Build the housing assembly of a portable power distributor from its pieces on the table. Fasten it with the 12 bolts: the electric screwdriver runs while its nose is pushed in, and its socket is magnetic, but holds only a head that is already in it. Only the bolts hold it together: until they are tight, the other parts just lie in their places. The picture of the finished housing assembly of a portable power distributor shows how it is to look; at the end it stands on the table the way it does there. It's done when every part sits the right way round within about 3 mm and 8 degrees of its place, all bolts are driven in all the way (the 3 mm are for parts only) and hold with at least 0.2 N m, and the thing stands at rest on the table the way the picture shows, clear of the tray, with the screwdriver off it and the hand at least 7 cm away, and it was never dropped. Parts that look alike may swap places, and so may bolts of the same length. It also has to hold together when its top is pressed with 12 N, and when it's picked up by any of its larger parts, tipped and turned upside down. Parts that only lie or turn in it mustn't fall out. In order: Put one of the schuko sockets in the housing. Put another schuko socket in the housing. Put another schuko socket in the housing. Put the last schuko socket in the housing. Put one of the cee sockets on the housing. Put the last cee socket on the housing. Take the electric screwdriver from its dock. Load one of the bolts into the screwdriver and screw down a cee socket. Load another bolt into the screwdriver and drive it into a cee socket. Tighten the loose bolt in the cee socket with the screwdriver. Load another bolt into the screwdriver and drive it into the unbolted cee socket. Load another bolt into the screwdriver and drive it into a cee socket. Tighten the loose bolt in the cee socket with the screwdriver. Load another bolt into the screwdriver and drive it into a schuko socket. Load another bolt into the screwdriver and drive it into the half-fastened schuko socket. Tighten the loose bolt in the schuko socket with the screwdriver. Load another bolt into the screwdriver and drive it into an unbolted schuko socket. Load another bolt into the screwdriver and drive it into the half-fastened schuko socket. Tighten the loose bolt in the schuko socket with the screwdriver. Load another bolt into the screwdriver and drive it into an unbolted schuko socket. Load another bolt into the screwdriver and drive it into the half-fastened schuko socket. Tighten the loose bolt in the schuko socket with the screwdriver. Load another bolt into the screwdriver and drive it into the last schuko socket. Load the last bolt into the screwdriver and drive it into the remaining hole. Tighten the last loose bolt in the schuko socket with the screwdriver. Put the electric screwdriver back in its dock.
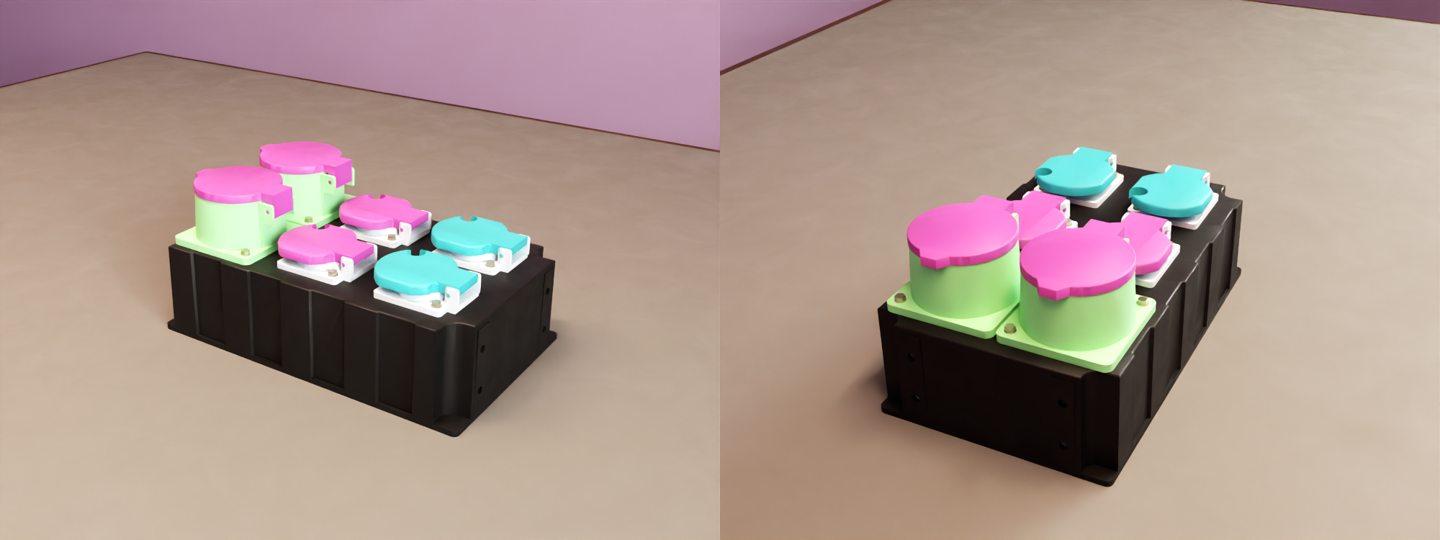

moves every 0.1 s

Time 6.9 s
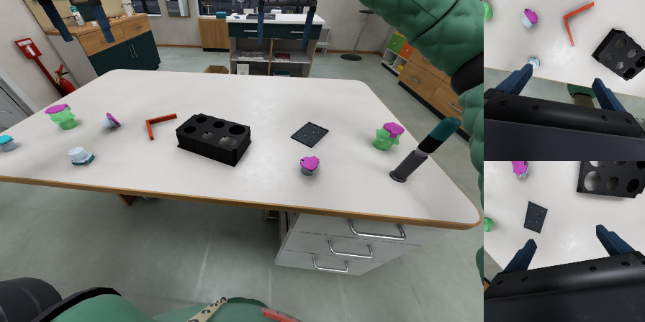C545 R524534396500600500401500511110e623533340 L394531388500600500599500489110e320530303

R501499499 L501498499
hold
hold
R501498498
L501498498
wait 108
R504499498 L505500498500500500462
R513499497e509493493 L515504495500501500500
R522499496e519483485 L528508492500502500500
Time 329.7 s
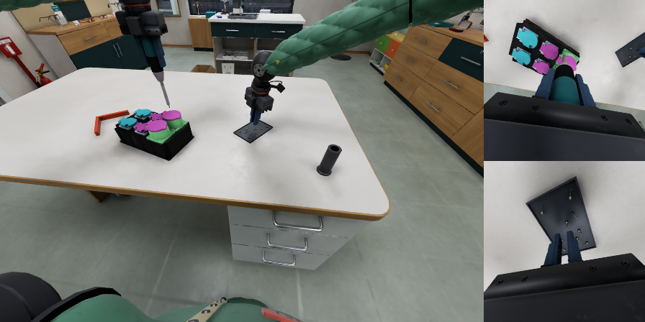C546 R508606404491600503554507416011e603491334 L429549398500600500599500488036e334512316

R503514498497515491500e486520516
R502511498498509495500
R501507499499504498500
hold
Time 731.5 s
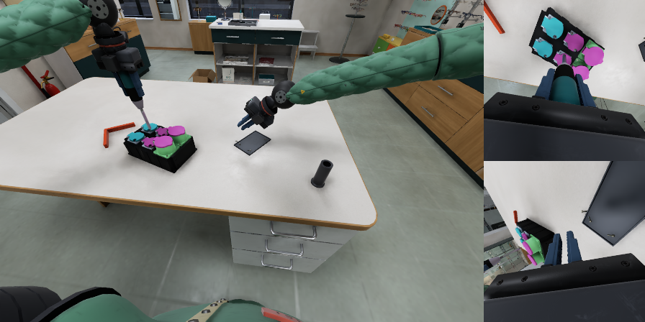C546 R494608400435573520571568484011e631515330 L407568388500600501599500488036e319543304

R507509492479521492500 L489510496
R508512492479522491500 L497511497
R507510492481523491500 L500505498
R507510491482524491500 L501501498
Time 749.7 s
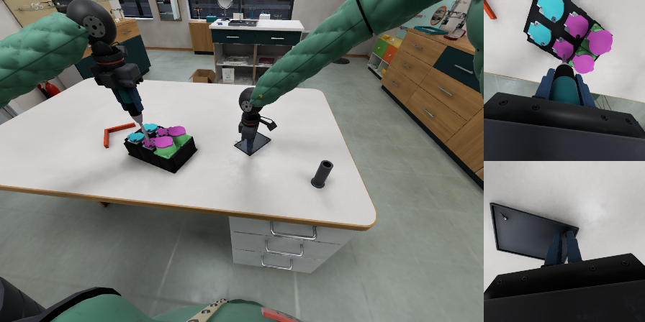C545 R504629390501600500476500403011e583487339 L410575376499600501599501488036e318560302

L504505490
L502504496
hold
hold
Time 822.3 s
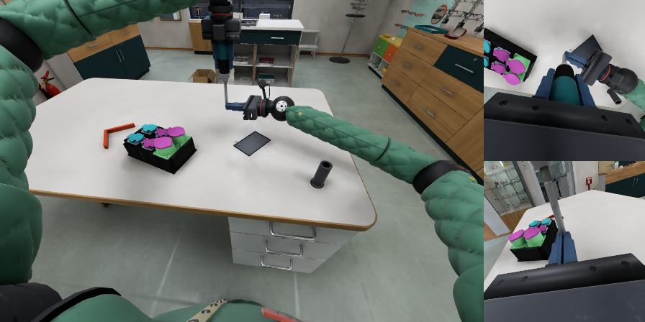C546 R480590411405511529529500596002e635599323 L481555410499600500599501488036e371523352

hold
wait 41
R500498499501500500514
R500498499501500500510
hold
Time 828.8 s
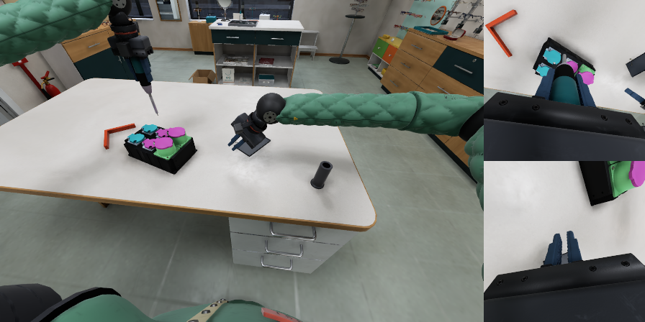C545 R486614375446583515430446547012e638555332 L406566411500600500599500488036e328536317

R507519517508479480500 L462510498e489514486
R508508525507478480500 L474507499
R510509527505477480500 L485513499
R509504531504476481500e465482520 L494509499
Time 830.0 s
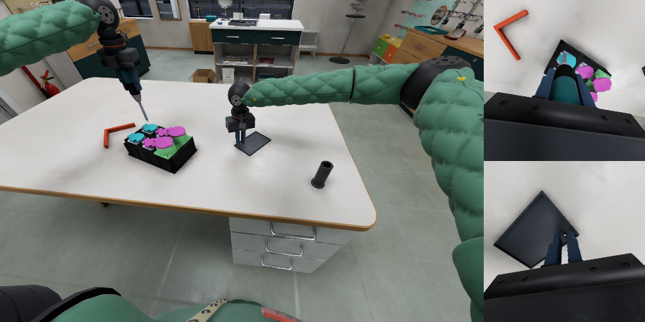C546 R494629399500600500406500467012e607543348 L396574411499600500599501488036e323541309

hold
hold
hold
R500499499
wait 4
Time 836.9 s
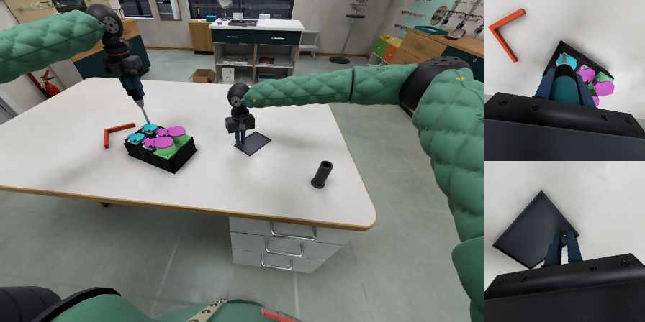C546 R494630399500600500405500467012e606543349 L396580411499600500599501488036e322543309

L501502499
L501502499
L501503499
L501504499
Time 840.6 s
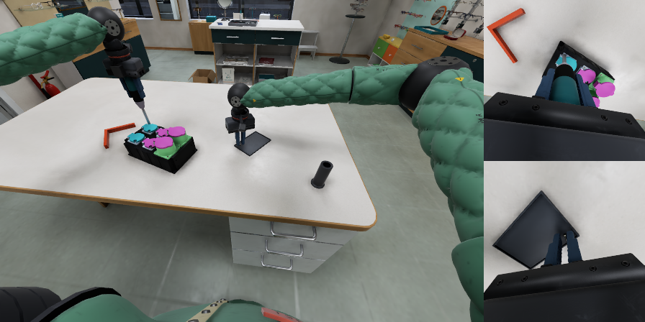C546 R494630399500600500405500467012e606543349 L396581411499600500599501488036e322543310

L501500499
L501501499
L501502499
L501502499
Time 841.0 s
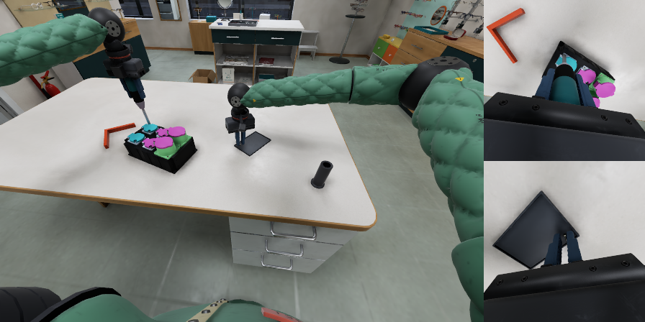C546 R494630400500600500405500467012e606543349 L396582411499600500599501488036e322544310

L501502499
L501502499
L501503499
hold
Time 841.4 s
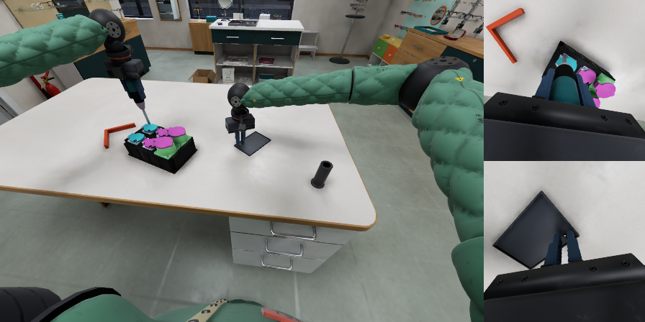C545 R494630400500600500405500467012e606543349 L396582412499600500599501488036e322544310

hold
L501503499
hold
hold
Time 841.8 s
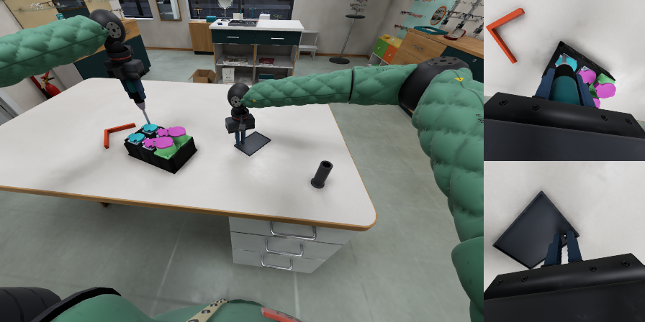C545 R494630400500600500405500467012e606543349 L396582412499600500599501488036e322544310

L501503499
hold
L501503499
hold
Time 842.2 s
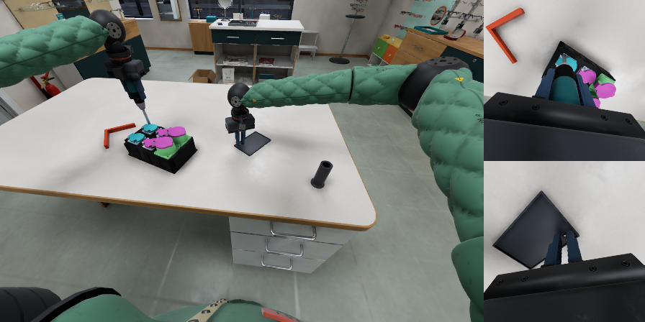C545 R494630400500600500405500467012e606543349 L396582412499600500599501488036e322544310

L501504499
hold
L501503499
hold
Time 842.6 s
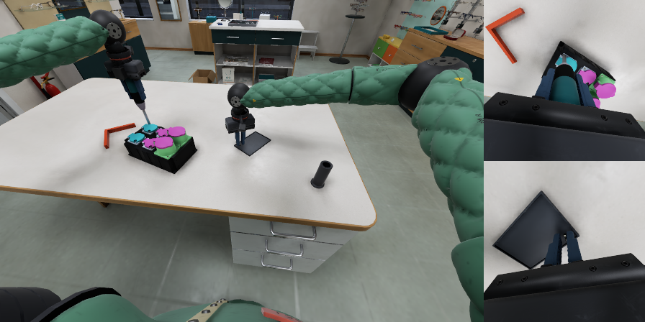C545 R494630400500600500405500467012e606543349 L396583412499600500599501488036e322544310

hold
L501503499
hold
hold
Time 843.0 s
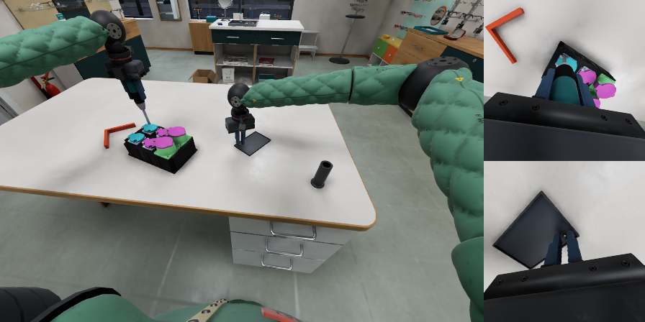C545 R494630400500600500405500467012e606543349 L396583412499600500599501488036e322544310

L501503499
hold
hold
L501504499
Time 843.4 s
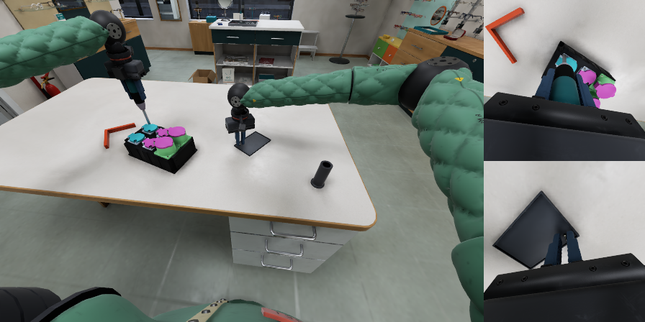C545 R494630400500600500405500467012e606543349 L396583412499600500599501488036e322544310

hold
hold
hold
Le511577516
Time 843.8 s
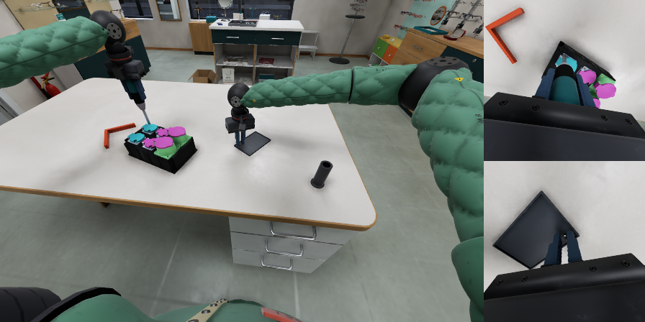C545 R494630400500600500405500467012e606543349 L396583412499600500599501488036e322544310

Re495502502
Le508562512
Re495499502
hold
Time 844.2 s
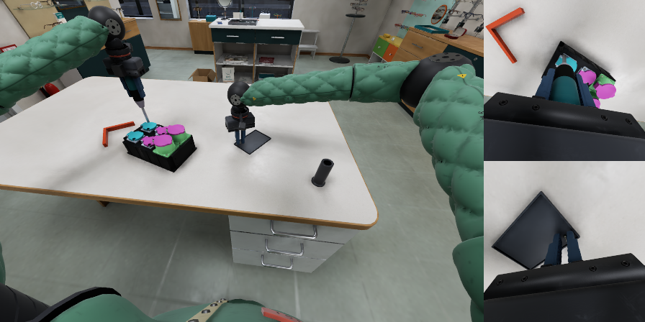C546 R494628400500600500405500467012e606542349 L395581412499600500599501489036e324559313

L500503498
hold
hold
hold
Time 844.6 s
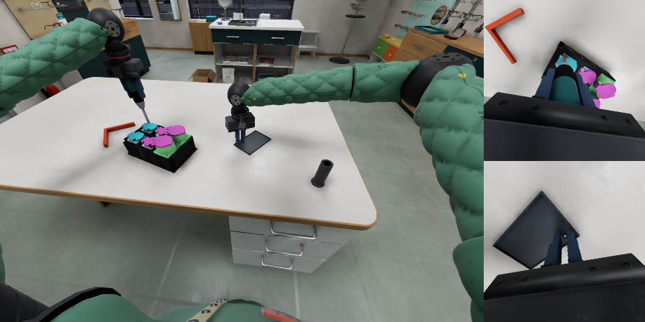C545 R494628400500600500405500467012e606541349 L395581412499600500599501488036e324560313

hold
hold
hold
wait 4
L501500498
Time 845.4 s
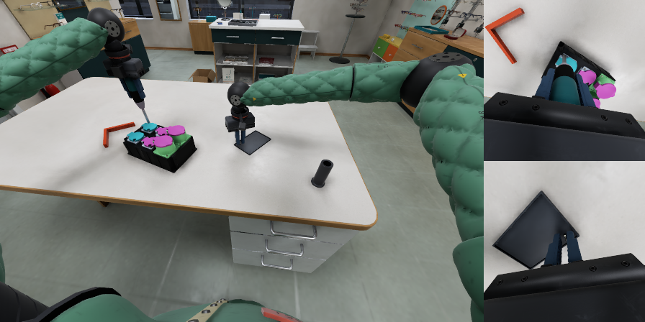C545 R494628400500600500405500467012e606541349 L395581412500600501599501488036e324560313

L502489496
L504478492
L507476481
L511479471
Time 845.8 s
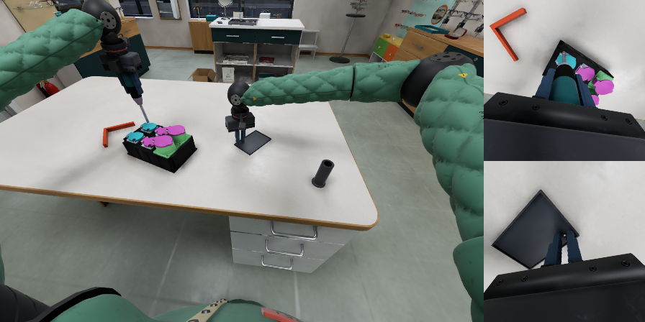C546 R494628399500600500405500467012e606541348 L397576408499600501599501488036e324558312

L511489471
L509499478
L505505487
L502505494
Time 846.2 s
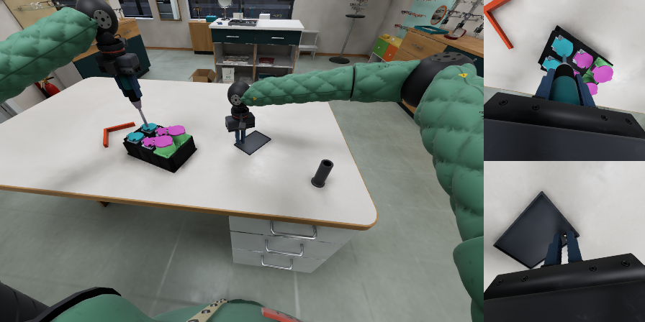C545 R494628400500600500405500467012e606541349 L400575399499600501599501488036e321559309

hold
hold
hold
hold
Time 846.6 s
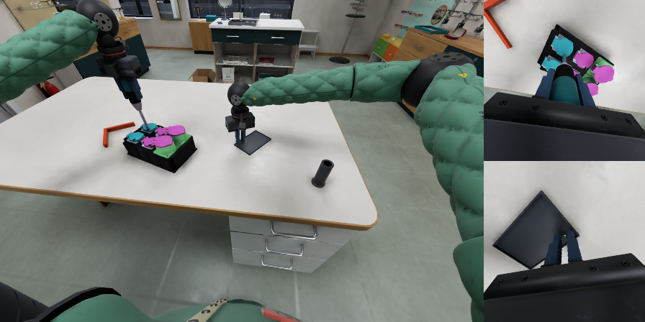C546 R494628399500600500405500467012e606541348 L400576399499600500599501488036e321559308

hold
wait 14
L501499499
L502504498
L502506498
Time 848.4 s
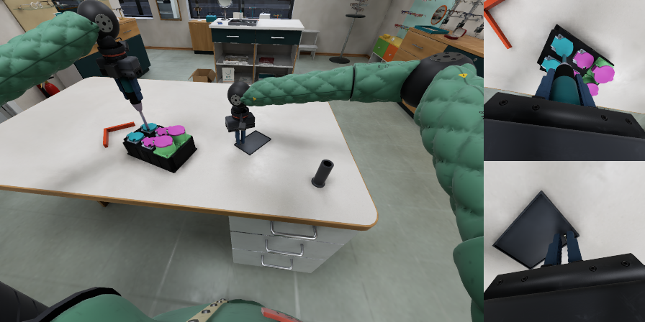C546 R494628399500600500405500467012e606541349 L400577399499600500599501488036e321559308

L501504499
L500504500
L499503500
L499502498
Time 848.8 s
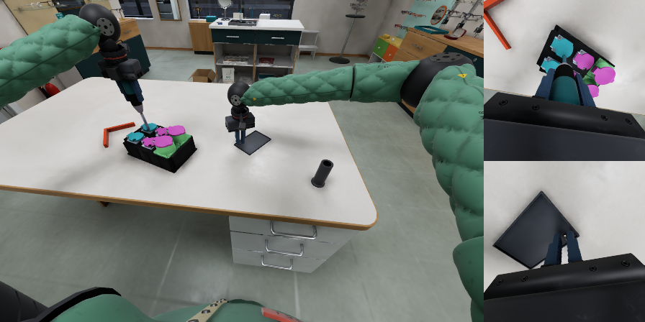C545 R494628400500600500405500467012e606541349 L400578399499600501599501488036e321560308

L500502496
L501502496
L503502497
L503501498
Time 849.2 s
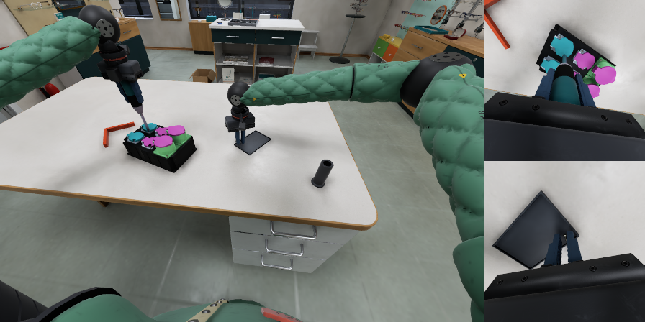C545 R494628400500600500405500467012e606541349 L400579398500600501599501488036e320560307

L503498499
L502498500
L501498501
L500499500
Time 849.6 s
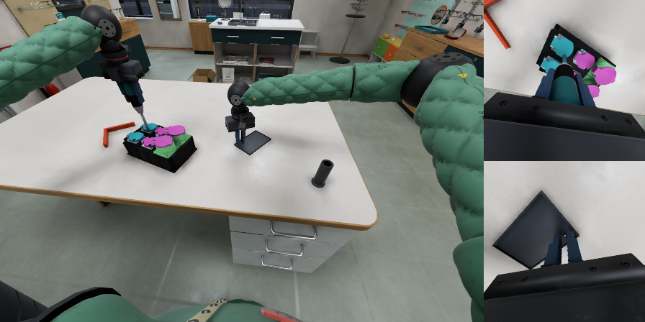C546 R494628399500600500405500467012e606541349 L400579399499600500599501488036e321560308

hold
L501500498
L501502498
L501502498
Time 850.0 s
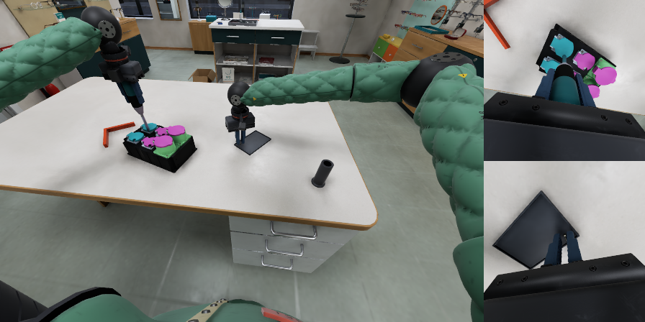C546 R494628400500600500405500467012e606541349 L400580398499600500599501488036e321560307

hold
hold
hold
hold
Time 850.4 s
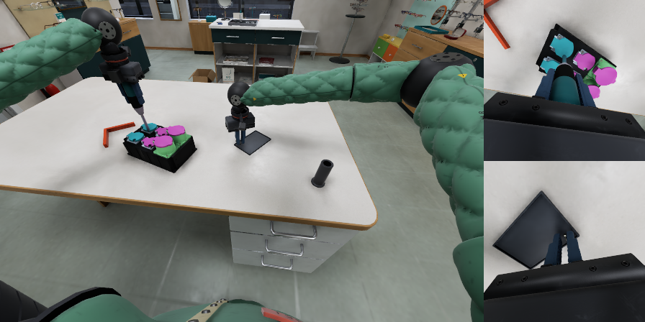C545 R494628400500600500405500467012e606541349 L400580398499600501599501488036e321560307

L501498499
L501497499
hold
L501498498
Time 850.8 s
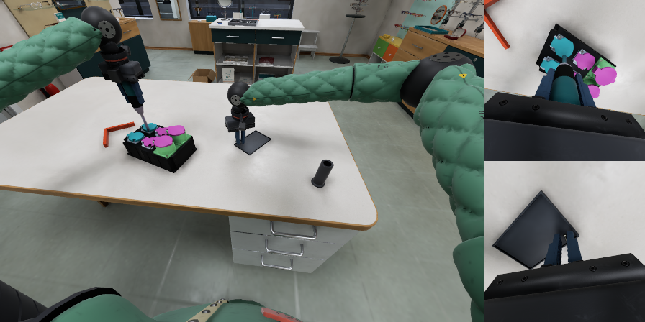C546 R494628400500600500405500467012e606541349 L400580398499600500599501488036e321560307

hold
hold
hold
hold
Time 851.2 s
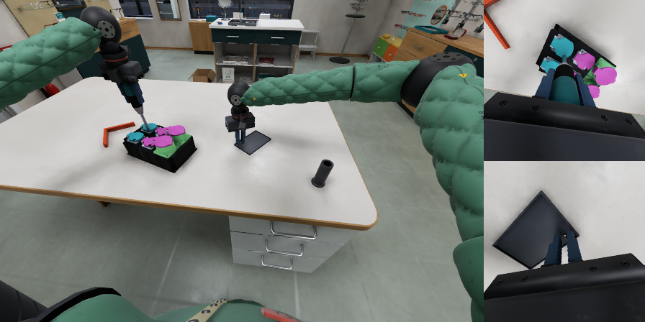C546 R494628399500600500405500467012e606541349 L400580398499600501599501488036e321560307

hold
hold
hold
hold
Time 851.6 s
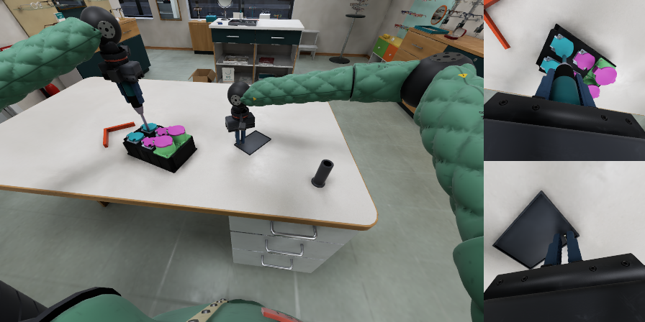C546 R494628399500600500405500467012e606541349 L400580398499600501599501488036e321560307

hold
hold
hold
hold
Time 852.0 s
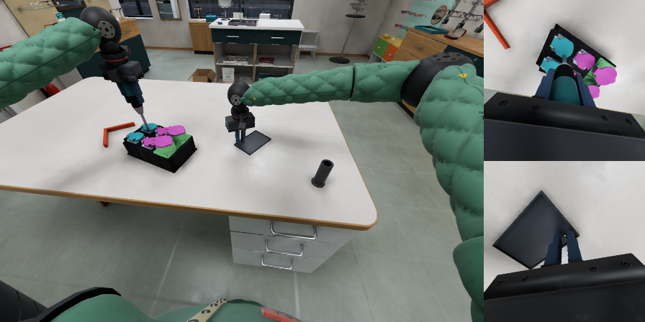C546 R494628399500600500405500467012e606541349 L400580398499600501599501488036e321560307

hold
hold
hold
hold
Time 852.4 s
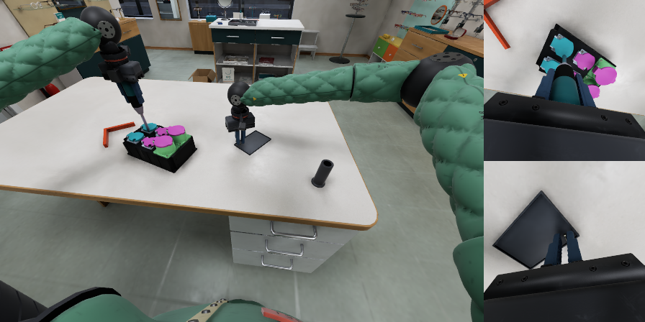C546 R494628399500600500405500467012e606541349 L400580398499600501599501488036e321560307

hold
hold
hold
L501500499
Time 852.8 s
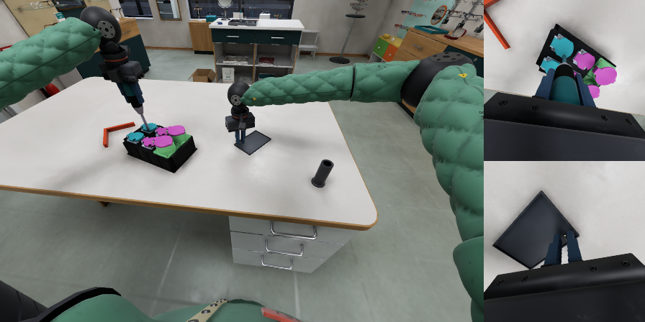C546 R494628399500600500405500467012e606541349 L400580398499600501599501488036e321560307

L501502499
L501502499
L501502499
L501502499
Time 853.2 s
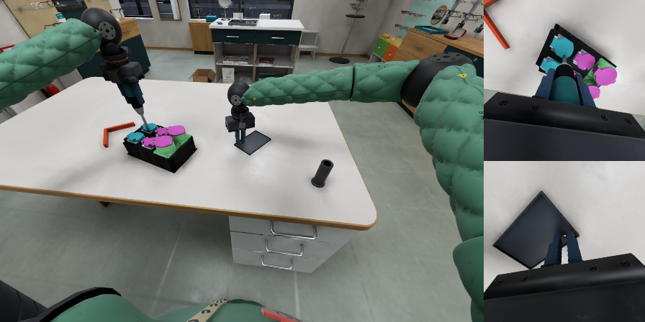C545 R494628400500600500405500467012e606541349 L400580398499600501599501488036e320560307

L501502499
L501502499
L501503499
hold
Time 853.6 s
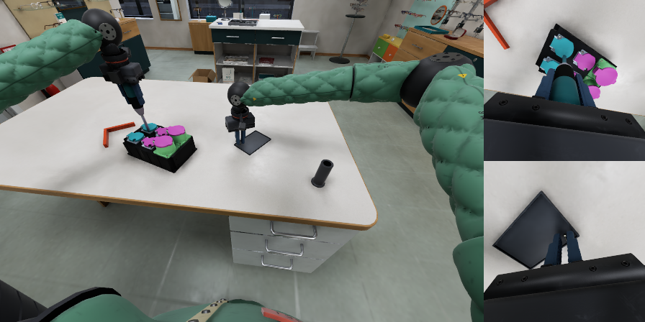C545 R494628400500600500405500467012e606541349 L400581399499600501599501488036e320560307

hold
L501502499
L501503499
hold
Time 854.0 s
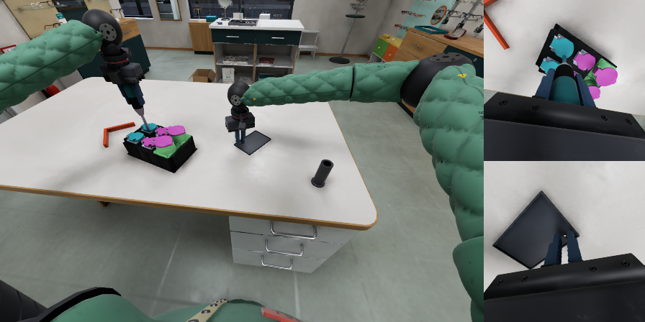C545 R494628400500600500405500467012e606541349 L400581399499600500599501488036e320560307

hold
hold
L501503499
hold
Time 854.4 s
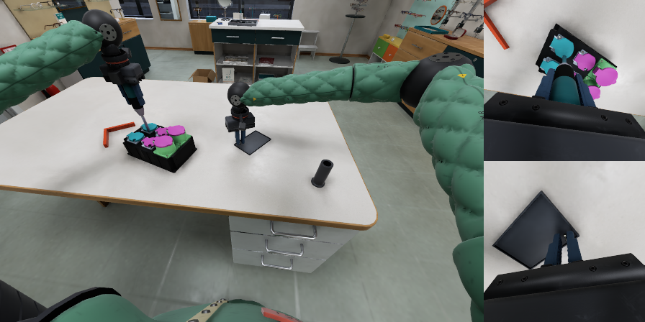C545 R494628400500600500405500467012e606541349 L400581399499600500599501488036e320561307

hold
hold
L501503499
hold
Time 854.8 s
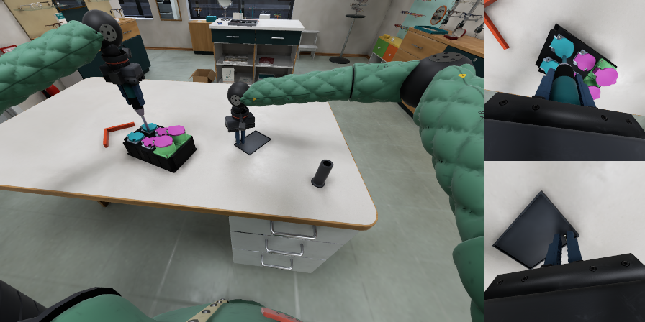C545 R494628400500600500405500467012e606541349 L400581399499600500599501488036e320561307

hold
hold
L501503498
hold
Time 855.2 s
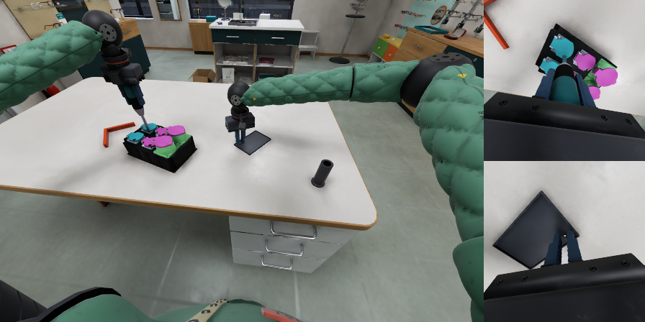C545 R494628400500600500405500467012e606541349 L400581399499600501599501488036e320561307

hold
hold
hold
Le514547513
